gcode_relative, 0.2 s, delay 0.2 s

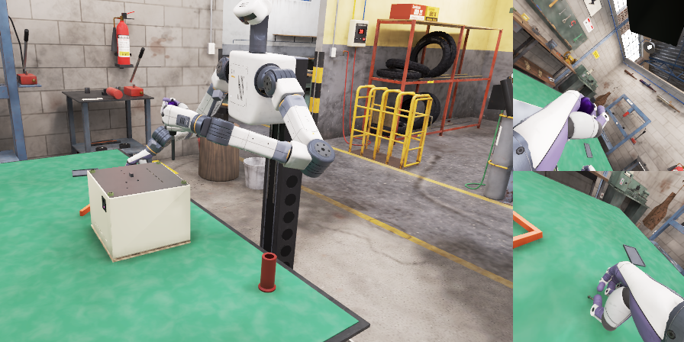R 516 -174 22, 12 15 -98, 89 -46 3, 0, tips 17 36 107, 19 58 108, 6 43 74, -9 40 66, -22 39 59. L 483 234 415, -1 -100 8, -99 -1 -14, 0, tips 35 -64 102, 20 -38 67, 6 -37 67, -9 -33 63, -22 -31 60. Base. Camera 844 1512 655, -45 -83 -32, -89 46 5

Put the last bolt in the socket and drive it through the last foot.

T1 G91 G1 X-0.5 Y0.8 Z-5.1
